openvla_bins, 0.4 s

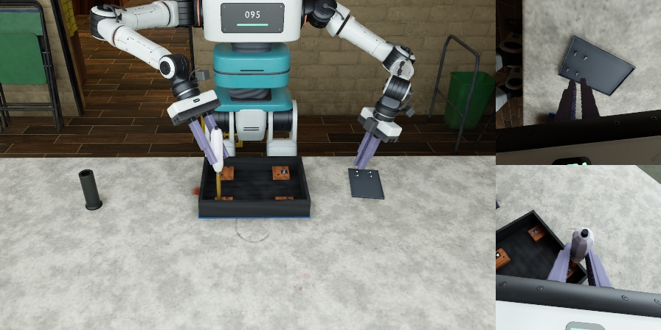R -77 -22 1089, 43 90 3, -73 38 -57, 28. L 351 -4 1313, -26 82 51, 44 57 -69, 10. Base. Camera 781, 0 -83 -56

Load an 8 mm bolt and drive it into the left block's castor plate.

128 128 128 128 128 128 0 138 130 130 120 186 136 20 128 128 128
